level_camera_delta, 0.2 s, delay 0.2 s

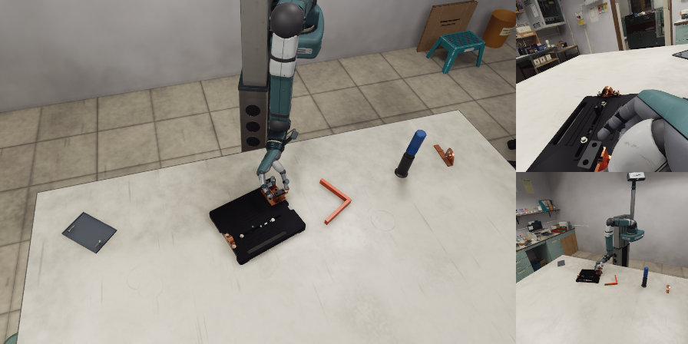R 70 974 742, 41 58 -70, -86 0 -51, 30, tips 15 16 124, 15 78 125, 6 44 74. Base. Camera 1047, 0 76 65, 100 0 0

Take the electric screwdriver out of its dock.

R491484514500503499499t500500500i500500500m500500500 B500500500
